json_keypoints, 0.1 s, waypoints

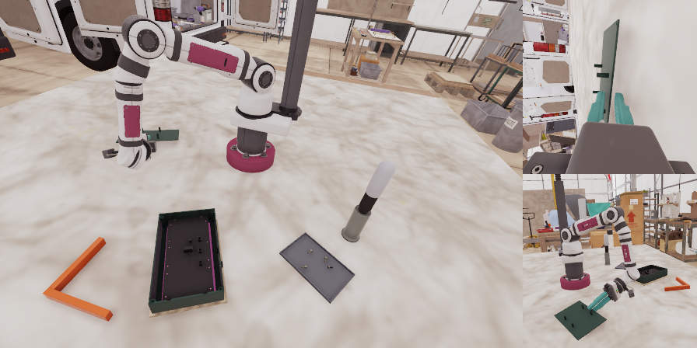R 68 -354 787, -82 -43 -37, 33 18 -93, 14. Camera 697 155 1258, -78 -12 -62, -23 97 10
{"arm": {"points": [166.4, -303.0, 831.6, 62.1, -357.2, 802.4, 73.2, -351.1, 770.9]}}

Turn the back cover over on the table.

{"arm": {"points": [165.0, -304.4, 831.0, 60.8, -358.9, 801.7, 72.0, -352.7, 770.2]}}
